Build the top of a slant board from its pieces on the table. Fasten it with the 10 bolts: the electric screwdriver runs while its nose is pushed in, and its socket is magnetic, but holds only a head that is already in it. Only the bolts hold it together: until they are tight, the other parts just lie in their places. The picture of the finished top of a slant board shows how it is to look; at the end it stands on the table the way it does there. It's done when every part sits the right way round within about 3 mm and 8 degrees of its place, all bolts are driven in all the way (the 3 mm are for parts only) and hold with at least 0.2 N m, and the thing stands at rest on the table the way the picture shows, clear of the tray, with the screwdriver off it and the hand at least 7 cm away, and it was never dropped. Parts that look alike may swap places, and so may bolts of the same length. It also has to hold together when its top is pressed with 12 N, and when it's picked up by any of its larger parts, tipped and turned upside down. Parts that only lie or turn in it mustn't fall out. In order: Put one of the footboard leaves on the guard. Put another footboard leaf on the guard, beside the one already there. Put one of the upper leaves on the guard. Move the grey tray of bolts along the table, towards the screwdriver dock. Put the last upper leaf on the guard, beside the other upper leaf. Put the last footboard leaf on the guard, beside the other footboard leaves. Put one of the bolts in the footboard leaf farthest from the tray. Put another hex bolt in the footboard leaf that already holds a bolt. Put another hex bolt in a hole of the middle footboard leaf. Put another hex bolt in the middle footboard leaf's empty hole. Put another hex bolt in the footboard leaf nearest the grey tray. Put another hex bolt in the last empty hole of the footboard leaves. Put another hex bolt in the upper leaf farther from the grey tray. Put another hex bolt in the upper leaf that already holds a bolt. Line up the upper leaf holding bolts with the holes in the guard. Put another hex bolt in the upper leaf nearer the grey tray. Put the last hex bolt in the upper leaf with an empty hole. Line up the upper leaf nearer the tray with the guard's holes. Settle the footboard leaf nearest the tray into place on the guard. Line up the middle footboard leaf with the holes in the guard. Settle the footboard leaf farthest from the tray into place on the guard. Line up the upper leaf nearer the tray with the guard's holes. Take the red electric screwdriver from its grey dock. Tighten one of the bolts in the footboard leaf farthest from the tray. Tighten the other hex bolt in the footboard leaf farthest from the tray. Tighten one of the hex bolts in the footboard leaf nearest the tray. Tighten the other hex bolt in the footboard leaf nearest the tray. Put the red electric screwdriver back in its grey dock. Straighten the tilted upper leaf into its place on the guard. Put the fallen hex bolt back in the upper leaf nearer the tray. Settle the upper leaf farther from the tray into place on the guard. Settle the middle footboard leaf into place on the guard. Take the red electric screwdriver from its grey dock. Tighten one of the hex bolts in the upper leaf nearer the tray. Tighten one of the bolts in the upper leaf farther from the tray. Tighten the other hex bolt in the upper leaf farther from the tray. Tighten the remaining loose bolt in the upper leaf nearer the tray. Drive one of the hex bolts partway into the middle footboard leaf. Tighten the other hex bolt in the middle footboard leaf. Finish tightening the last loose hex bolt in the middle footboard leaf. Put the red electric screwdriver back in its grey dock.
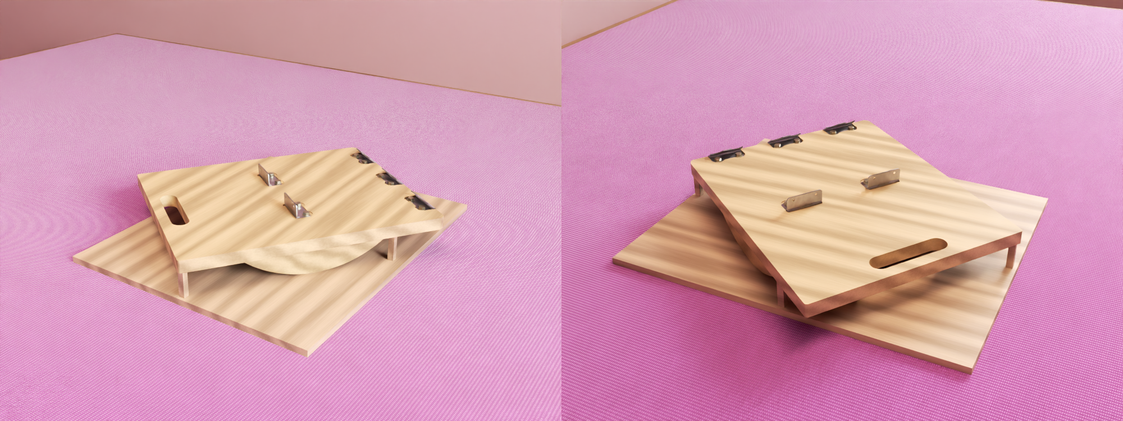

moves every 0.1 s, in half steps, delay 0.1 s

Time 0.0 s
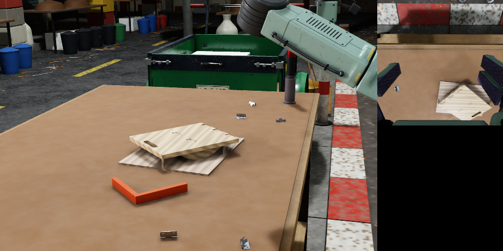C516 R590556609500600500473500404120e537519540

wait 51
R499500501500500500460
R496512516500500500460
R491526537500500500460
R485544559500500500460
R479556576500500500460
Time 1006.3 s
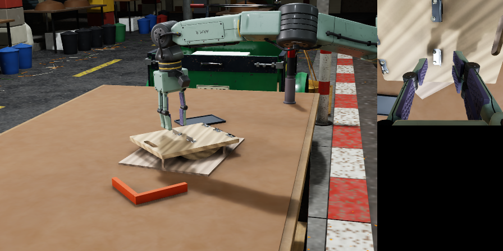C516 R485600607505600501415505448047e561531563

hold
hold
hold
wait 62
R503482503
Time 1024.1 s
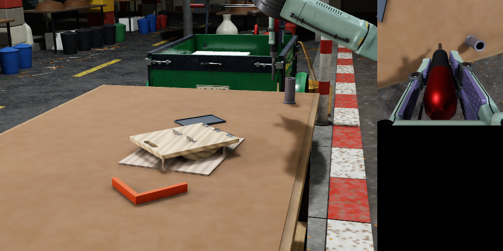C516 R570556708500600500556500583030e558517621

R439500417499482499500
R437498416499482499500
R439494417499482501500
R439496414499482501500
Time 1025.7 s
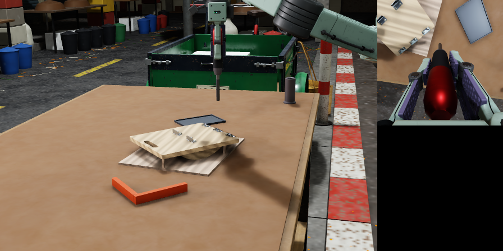C516 R517556637500600500507500600030e563523565

R442518423500486500500
R444530429500490500500
R454534441
R469532460
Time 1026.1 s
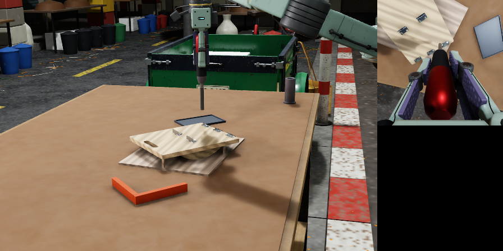C516 R504560621501600500497500600030e565524560

R483520477
hold
hold
hold
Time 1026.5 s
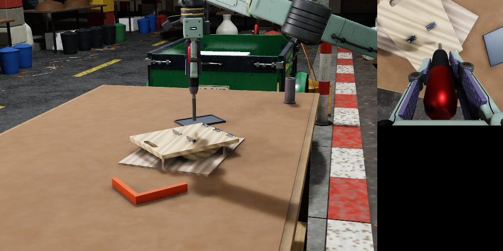C516 R500565615500600500497500600030e565527558

R499498501
hold
R500498500
hold
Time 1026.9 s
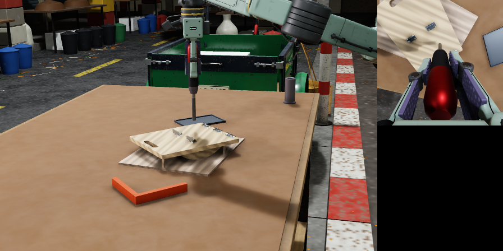C516 R500565616500600500497500600030e565527558

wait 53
R492500489
R479502476
R464508460
R454512450
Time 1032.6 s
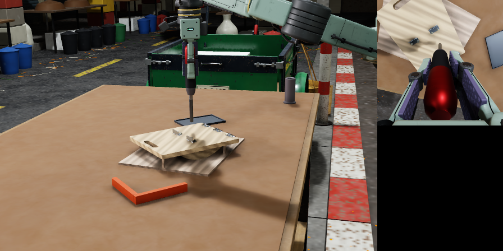C516 R497566612500600500497500600030e565527558

R460518458
R478522477
R493516493
hold
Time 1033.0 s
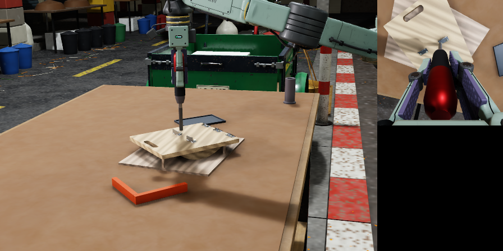C516 R490570605501600500497500600030e564530559

hold
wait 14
R501500501
R503502506500498500500
R503502506
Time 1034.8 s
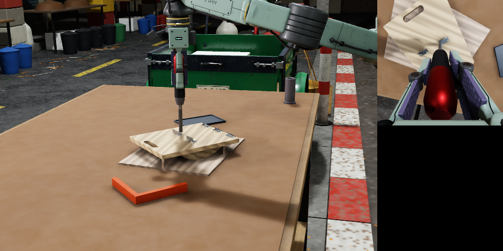C516 R490570605500600500497500600030e564530558

hold
R501498501
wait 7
R501500499
R501502499
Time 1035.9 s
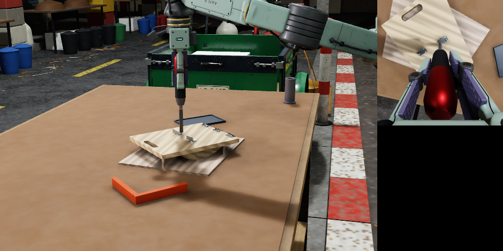C516 R490571606500600500496500600030e564530558

R500504500
R499502501
R497504503
hold
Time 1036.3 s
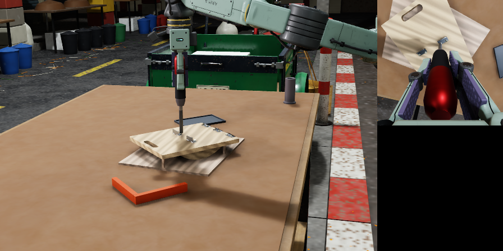C516 R490571606500600500496500600030e564530558

R499506501501500499500
hold
R500508500
R500508500
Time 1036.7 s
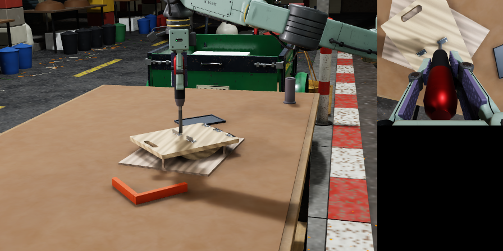C516 R490572606500600500496500600030e564531559

R500510500
R499512501
R499512501
hold
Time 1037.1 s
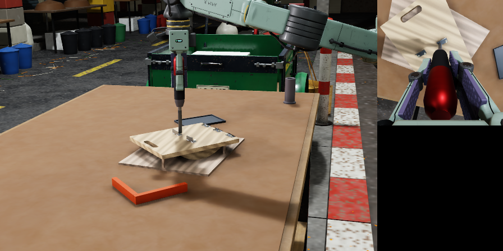C516 R490572606500600500496500600030e564531558

hold
hold
hold
hold
